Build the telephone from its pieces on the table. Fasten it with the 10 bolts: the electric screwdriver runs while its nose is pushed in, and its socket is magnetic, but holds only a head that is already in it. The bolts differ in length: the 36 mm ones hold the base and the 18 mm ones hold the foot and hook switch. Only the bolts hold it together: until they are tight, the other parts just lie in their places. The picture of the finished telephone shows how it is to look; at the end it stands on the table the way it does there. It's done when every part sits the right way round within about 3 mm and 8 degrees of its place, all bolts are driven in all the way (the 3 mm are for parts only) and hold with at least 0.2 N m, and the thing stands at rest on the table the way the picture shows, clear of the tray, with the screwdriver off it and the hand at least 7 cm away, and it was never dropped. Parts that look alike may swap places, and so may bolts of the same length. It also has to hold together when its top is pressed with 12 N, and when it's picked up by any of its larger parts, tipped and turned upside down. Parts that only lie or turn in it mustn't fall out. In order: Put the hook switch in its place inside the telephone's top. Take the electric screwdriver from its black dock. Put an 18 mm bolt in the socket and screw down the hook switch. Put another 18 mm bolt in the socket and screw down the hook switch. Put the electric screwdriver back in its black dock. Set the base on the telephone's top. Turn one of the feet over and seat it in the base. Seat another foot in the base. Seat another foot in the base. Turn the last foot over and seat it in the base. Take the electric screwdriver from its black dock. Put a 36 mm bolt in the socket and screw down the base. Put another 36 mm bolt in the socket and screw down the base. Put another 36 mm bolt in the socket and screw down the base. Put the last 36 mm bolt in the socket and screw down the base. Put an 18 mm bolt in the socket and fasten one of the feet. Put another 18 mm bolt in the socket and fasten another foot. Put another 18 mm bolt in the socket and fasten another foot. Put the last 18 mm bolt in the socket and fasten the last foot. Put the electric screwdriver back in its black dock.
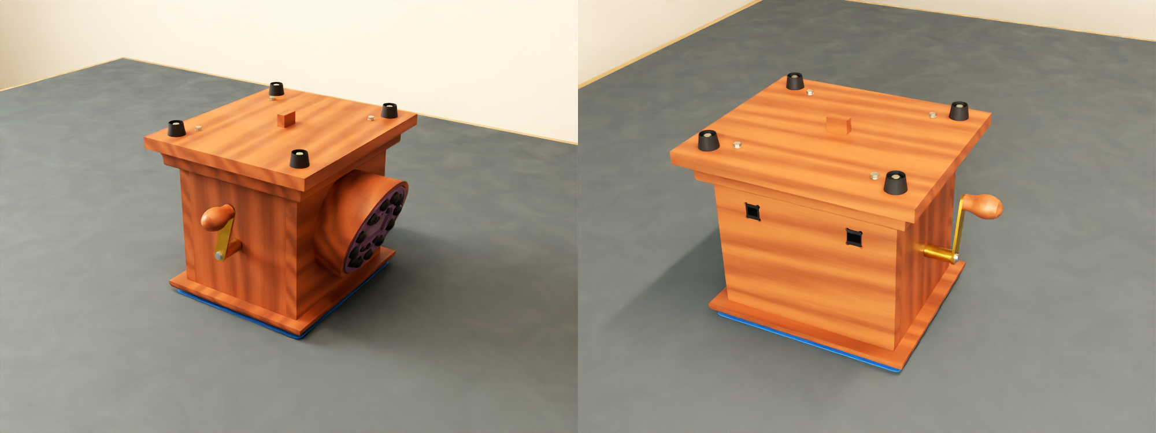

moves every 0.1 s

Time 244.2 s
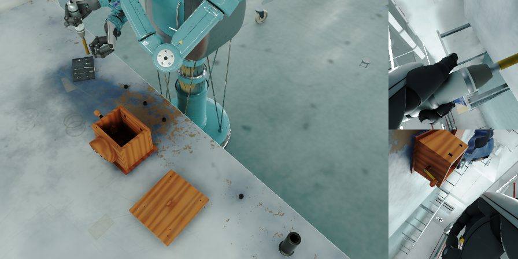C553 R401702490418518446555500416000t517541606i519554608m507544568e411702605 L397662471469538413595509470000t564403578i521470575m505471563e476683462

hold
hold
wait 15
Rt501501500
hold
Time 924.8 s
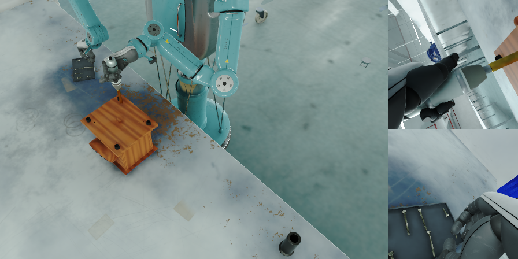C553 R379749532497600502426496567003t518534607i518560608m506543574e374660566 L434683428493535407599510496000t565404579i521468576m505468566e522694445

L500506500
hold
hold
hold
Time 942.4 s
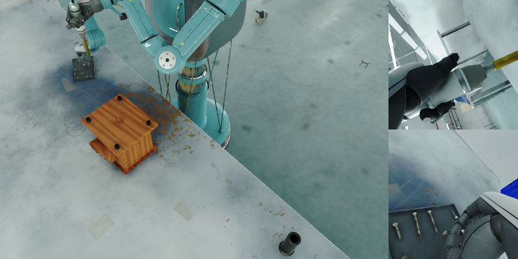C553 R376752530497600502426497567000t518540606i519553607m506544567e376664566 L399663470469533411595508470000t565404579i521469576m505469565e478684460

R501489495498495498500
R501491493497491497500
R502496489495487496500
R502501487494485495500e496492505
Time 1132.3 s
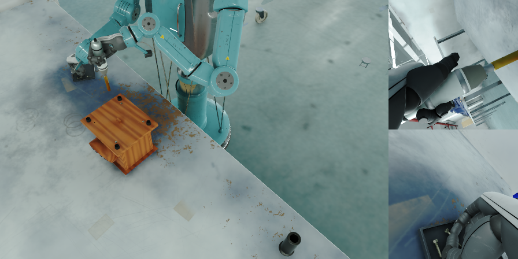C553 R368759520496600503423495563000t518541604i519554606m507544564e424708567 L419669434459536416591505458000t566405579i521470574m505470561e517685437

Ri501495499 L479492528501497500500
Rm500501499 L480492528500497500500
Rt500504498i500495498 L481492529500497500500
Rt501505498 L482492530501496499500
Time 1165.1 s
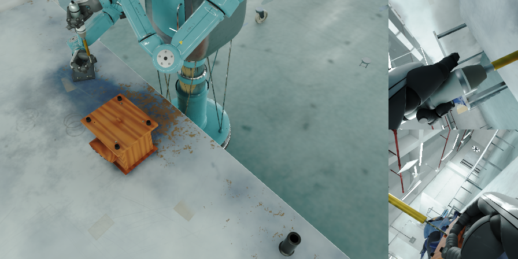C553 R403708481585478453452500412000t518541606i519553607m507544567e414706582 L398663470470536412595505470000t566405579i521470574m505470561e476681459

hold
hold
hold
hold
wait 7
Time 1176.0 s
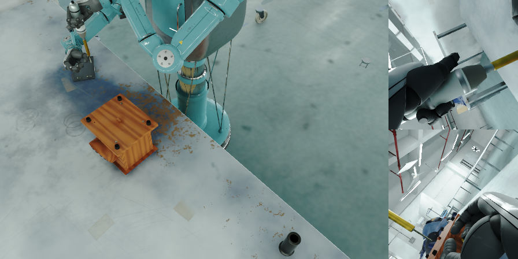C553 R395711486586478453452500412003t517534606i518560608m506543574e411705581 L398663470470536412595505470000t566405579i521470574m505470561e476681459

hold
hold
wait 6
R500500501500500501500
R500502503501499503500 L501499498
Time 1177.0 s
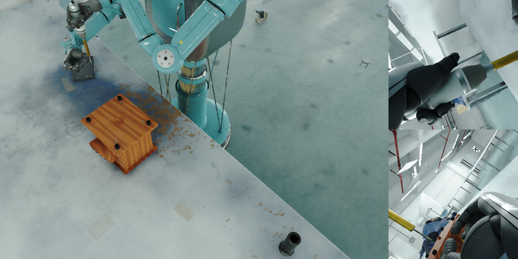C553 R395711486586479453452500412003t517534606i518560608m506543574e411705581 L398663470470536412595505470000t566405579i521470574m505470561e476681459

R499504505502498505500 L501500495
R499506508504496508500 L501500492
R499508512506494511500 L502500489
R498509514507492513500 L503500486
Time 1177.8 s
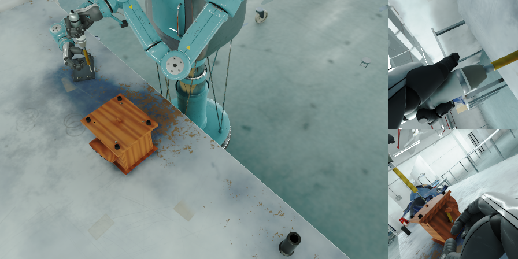C553 R393720497594517469469501405003t517534606i518560608m506543574e401699587 L401664457470536412595505470000t566405579i521470574m505470561e483682452

R495510517506492516500 L504501476
R493510517505492516500 L505501476
R493511518505492516500 L505501476
R493511518504492515500 L505501476
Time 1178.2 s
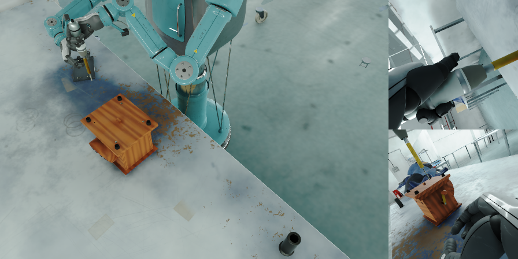C553 R390726505590540482479501402003t517534606i518560608m506543574e396695590 L403665447470536412595505470000t566405579i521470574m505470561e490682447

R492510518504492516500 L504500476
R491510518503492516500 L504501476
R491510518503492516500 L504502475
R490509518503492516500e491489509 L504502476
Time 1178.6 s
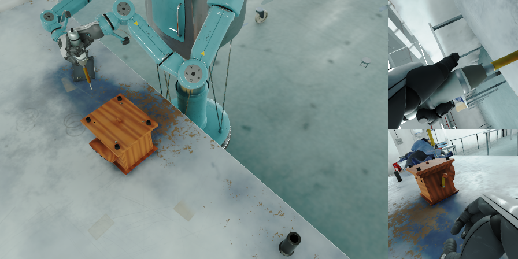C553 R386730512581558492489502401003t517534606i518560608m506543574e393691594 L405666438470536412595505470000t566405579i521470574m505470561e496682442

R489509518502491516500 L504502476501500500500
R488508517501492516500 L504502476
R488508517501492516500 L504501476
R487508517501492516500 L504501477
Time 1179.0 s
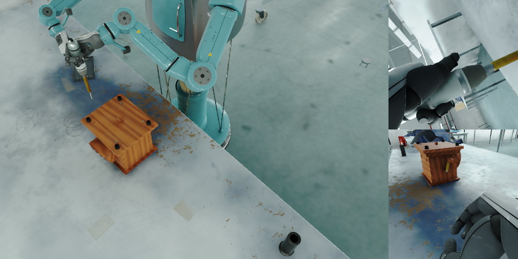C553 R381734520566575502500502400003t517534606i518560608m506543574e390687597 L406667428471536412595505470000t566405579i521470574m505470561e502681438

R486507517501491516500 L504500477
R486507516500491516500 L504501476
R486506516499492516500 L504501476
R486505516499492516500 L504503478
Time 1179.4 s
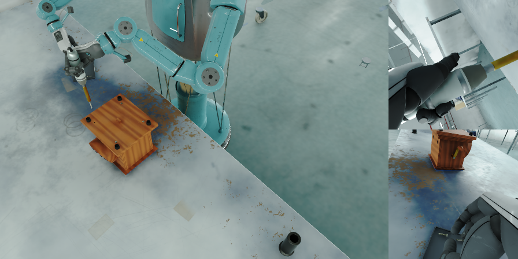C553 R373738528543590509513504401003t517534606i518560608m506543574e389685601 L408667417470536412595505470000t566405579i521470574m505470561e507679435

R484505516499492516500 L504503480501500499500
R484505515498492516500 L504504482
R484504514498492516500 L503504485e509496494
R484503514497491516500 L502506489
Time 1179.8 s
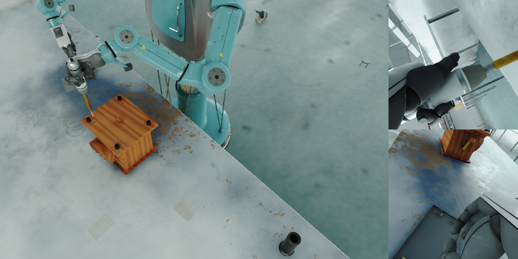C553 R365740534520597510524505403003t517534606i518560608m506543574e388682607 L410669410471537412595505470000t566405579i521470574m505470561e512678433

R483503512497491516500 L502506492
R485505511497493514500 L501506496
R487507510497494512500 L501505498
R492512507498496508500 L500504500
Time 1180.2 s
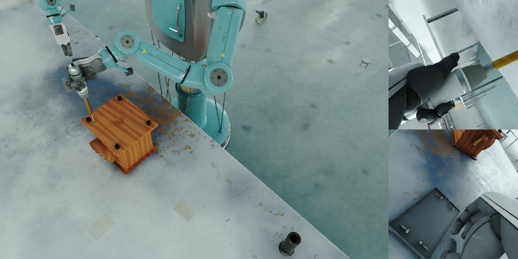C553 R359743538500600506533506406003t517534606i518560608m506543574e389680611 L410672408471537412595505470000t566405579i521470574m505470561e513678433

R495516504499497505500 L500504500
R498516501
R500511500 L500501500
R501506500
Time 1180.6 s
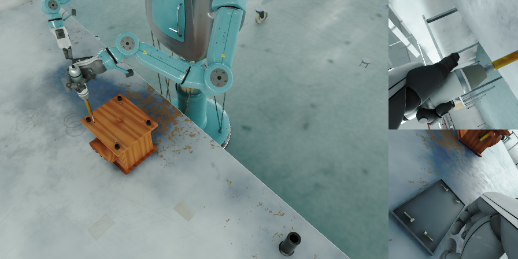C553 R358748538497600506535507406003t517534606i518560608m506543574e390682611 L410673408471537412595505470000t566405579i521470574m505470561e514679433

hold
hold
hold
hold
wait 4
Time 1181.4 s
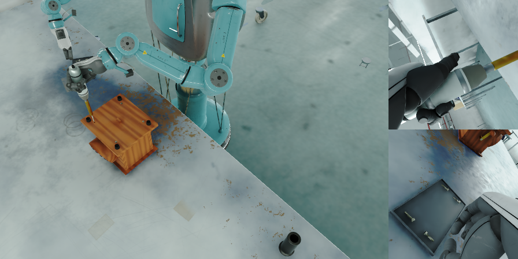C553 R358749538497600506535507406003t517534606i518560608m506543574e390683610 L410673408471537412595505470000t566405579i521470574m505470561e514679433

hold
hold
hold
hold
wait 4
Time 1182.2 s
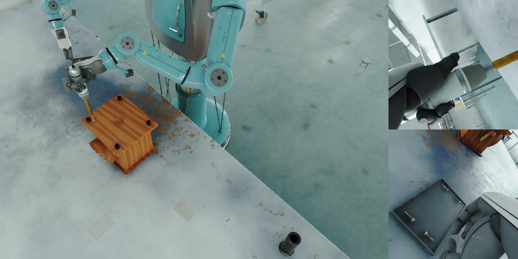C553 R358749538497600506535507406003t517534606i518560608m506543574e390683610 L410673408471537412595505470000t566405579i521470574m505470561e514679433

hold
hold
hold
hold
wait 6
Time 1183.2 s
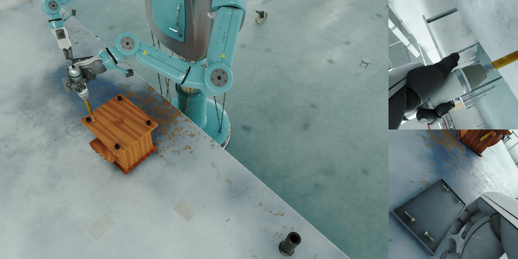C553 R358749538497600506535507406003t517534606i518560608m506543574e390683610 L410673408471537412595505470000t566405579i521470574m505470561e514679433

hold
hold
hold
hold
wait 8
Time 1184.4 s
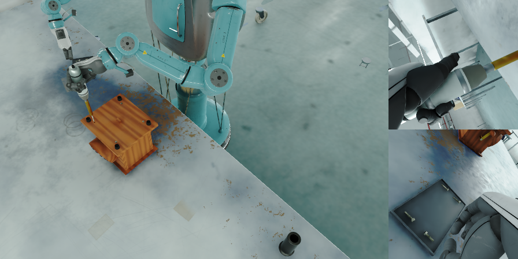C553 R358749538497600506535507406003t517534606i518560608m506543574e390683610 L410673408471537412595505470000t566405579i521470574m505470561e514679433

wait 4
L500500501
L500501500
L500502500
L500502500
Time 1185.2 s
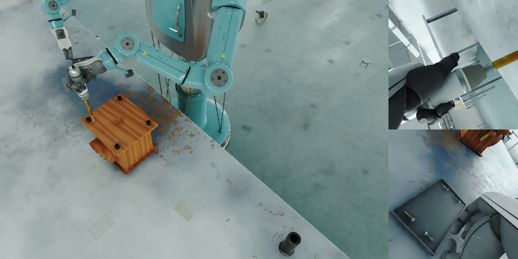C553 R358749538497600506535507406003t517534606i518560608m506543574e390683610 L410673408471537412595505470000t566405579i521470574m505470561e514679433

L500502500
hold
L500501500
L500501501
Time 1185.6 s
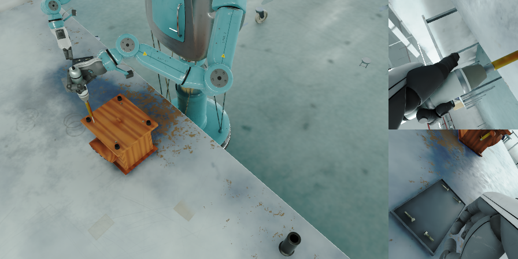C553 R358749538497600506535507406003t517534606i518560608m506543574e390683610 L410674408471537412595505470000t566405579i521470574m505470561e514679434

L501502501
L501503500
L500502500
L500503500
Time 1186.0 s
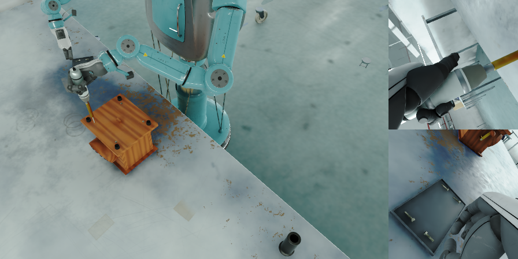C553 R358749538497600506535507406003t517534606i518560608m506543574e390683610 L410675408471537412595505470000t566405579i521470574m505470561e514680434

L500504500
L500505500
L500504500
L500504501
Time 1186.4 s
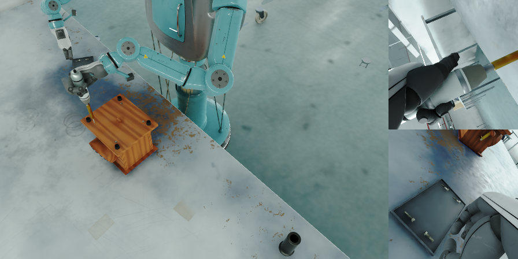C553 R358749538497600506535507406003t517534606i518560608m506543574e390683610 L410677408471537412595505470000t566405579i521470574m505470561e515681434

L500504501
L500505500
L501505500
L501505500
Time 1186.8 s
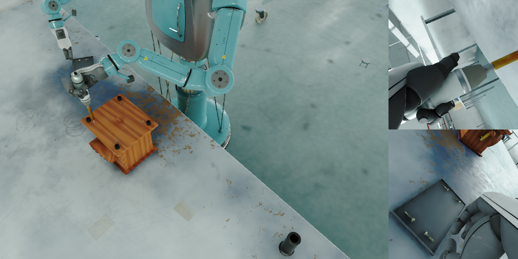C553 R358749538497600506535507406003t517534606i518560608m506543574e390683610 L410680408471537412595505470000t566405579i521470574m505470561e515682435

L500504500
L500503500
hold
L500500501
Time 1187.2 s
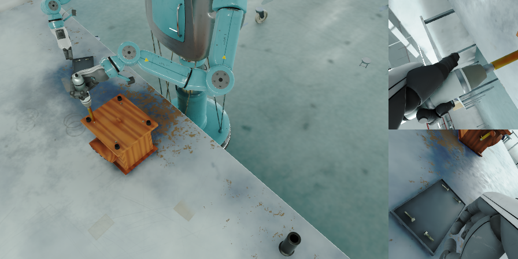C553 R358749538497600506535507406003t517534606i518560608m506543574e390683610 L410681408471537412595505470000t566405579i521470574m505470561e516682435

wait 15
L500500500
L500501500
L500502500
L500503500
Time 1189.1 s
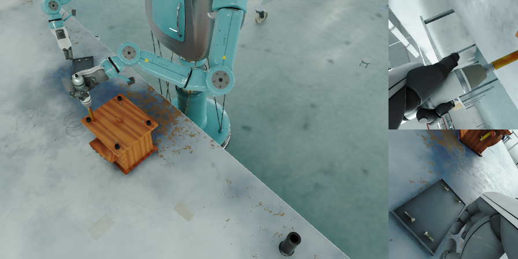C553 R358749538497600506535507406003t517534606i518560608m506543574e390683610 L410682408471537412595505470000t566405579i521470574m505470561e516682436

L501504501
L501506500
L500507500
L500507500
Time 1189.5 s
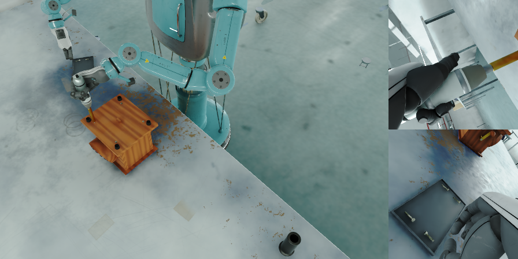C553 R358748538497600506535507406003t517534606i518560608m506543574e390682610 L410682408470537412595505470000t566405579i521470574m505470561e516683436

L500507500
hold
hold
L500506500
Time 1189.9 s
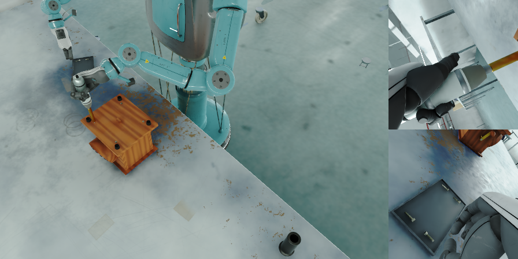C553 R358748538497600506535507406003t517534606i518560608m506543574e390683610 L410683408470537412595505470000t566405579i521470574m505470561e516683436

hold
L500507500
hold
hold
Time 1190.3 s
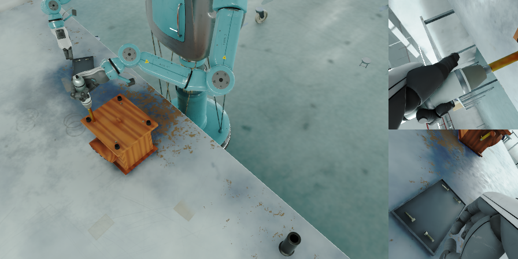C553 R358748538497600506535507406003t517534606i518560608m506543574e390683610 L410683408470537412595505470000t566405579i521470574m504470561e516683436

hold
hold
hold
hold
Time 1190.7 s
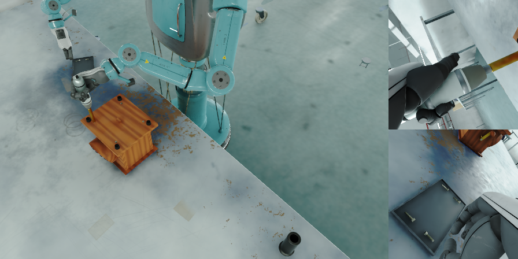C553 R358748538497600506535507406003t517534606i518560608m506543574e390683610 L410683408470538412595505470000t566405579i521470574m504470561e516683436

hold
hold
L501507500
hold
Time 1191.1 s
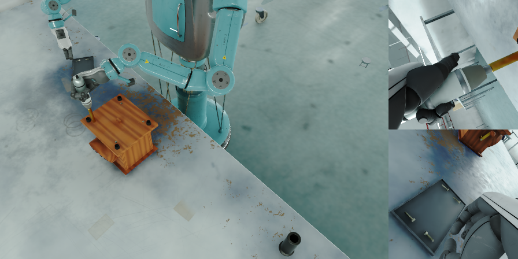C553 R358748538497600506535507406003t517534606i518560608m506543574e390683610 L410683408470537412595505470000t566405579i521470574m504470561e516683436

hold
hold
hold
L500506500
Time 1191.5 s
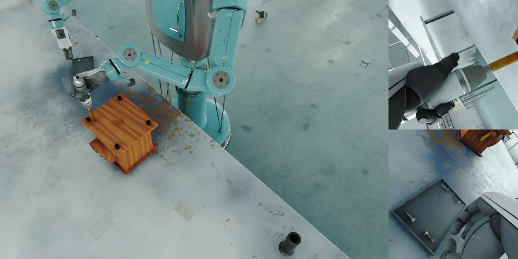C553 R358748538497600506535507406003t517534606i518560608m506543574e390683610 L410683408470538412595506470000t566405579i521470574m504470561e516683436

hold
hold
L500506500
hold
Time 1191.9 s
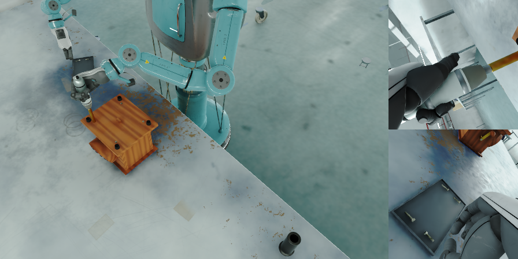C553 R358748538497600506535507406003t517534606i518560608m506543574e390683610 L410683408470538412595505470000t566405579i521470574m504470561e516683436

hold
hold
L500507500
hold
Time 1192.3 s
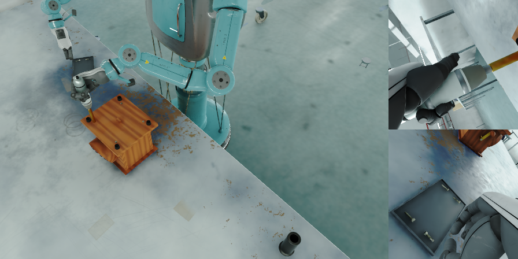C553 R358748538497600506535507406003t517534606i518560608m506543574e390683610 L410684408470537412595505470000t566405579i521470574m504470561e516683436

hold
hold
hold
hold
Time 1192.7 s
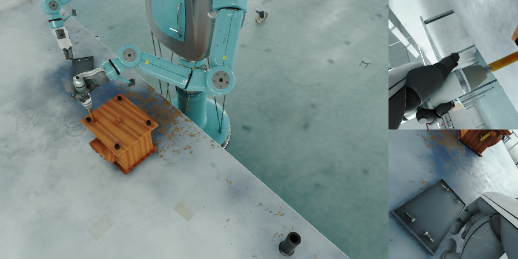C553 R358748538497600506535507406003t517534606i518560608m506543574e390683610 L410684408470538412595505470000t566405579i521470574m504470561e516683436

hold
hold
L501507500
hold
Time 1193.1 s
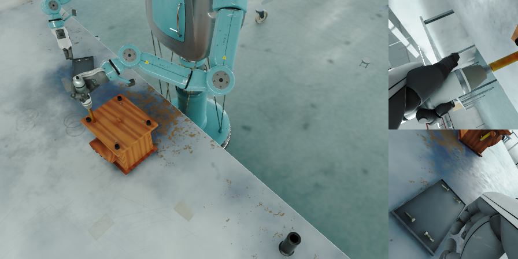C553 R358748538497600506535507406003t517534606i518560608m506543574e390683610 L410684408470538412595505470000t566405579i521470574m504470561e516683436

hold
hold
hold
hold
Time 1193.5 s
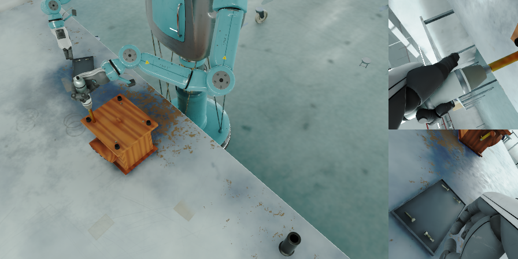C553 R358748538497600506535507406003t517534606i518560608m506543574e390683610 L410684408470538412595505470000t566405579i521470574m504470561e516683436

hold
L500507500
hold
hold
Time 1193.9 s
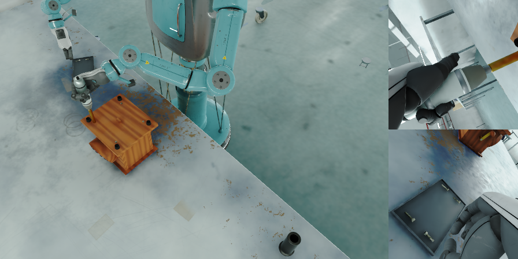C553 R358748538497600506535507406003t517534606i518560608m506543574e390683610 L410684408470538412595506470000t566405579i521470574m504470561e516684436

hold
hold
hold
hold
